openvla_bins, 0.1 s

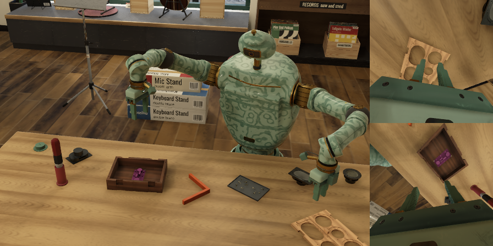R -185 -41 1688, -1 86 50, -54 42 -73, 64. L 487 260 1480, -1 86 51, 80 -30 52, 30. Base. Camera 1089, 1 -87 -50

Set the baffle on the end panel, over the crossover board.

128 128 128 128 128 128 149 133 138 118 129 137 131 70 128 128 128
